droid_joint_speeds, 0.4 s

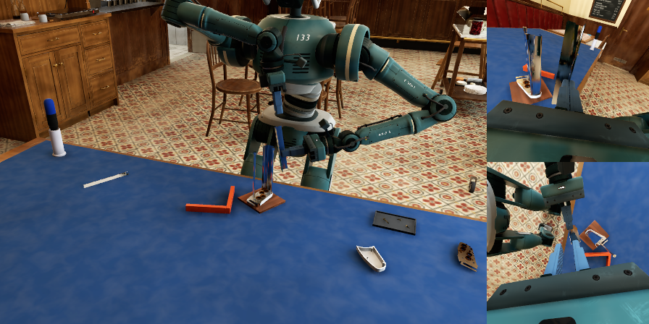R joints 115 12 -100 114 -64 67 156, 292 51 264, -8 15 -99, 86 50 0, 20. L joints -10 64 -46 132 19 5 -170, 283 79 115, 47 -86 -19, -88 -48 -1, 0. Torso joints 389. Base. Camera 1423 457 670, -81 -37 -44, -42 91 1

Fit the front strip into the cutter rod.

[0.00, 0.00, 0.00, 0.00, 0.00, 0.00, 0.00, 0.82, -0.13, -0.12, 0.08, -0.01, -0.03, -0.03, -0.05, 1.00, 0.000, 0.000, 0.000, 0.000]
